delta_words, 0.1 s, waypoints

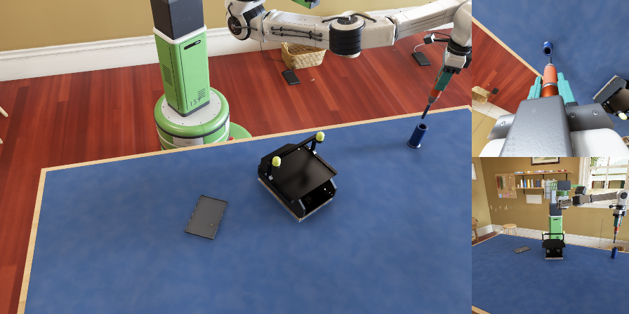R 660 767 987, -1 100 1, -36 1 -93, 30. Base. Camera 1819, 0 75 66, 100 0 0

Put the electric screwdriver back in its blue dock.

R right 14 down 20 away 2 ccw 2 close 30 B500501500
